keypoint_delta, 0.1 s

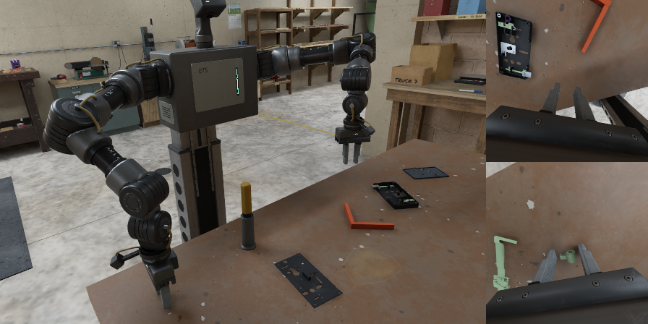R -224 610 611, 0 100 0, -50 0 86, 43. L 367 469 1084, 0 100 -1, -100 0 -10, 27. Base. Camera 624, -2 39 92, 100 5 0

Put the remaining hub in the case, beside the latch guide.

R500499500497500504503500496 B500500500
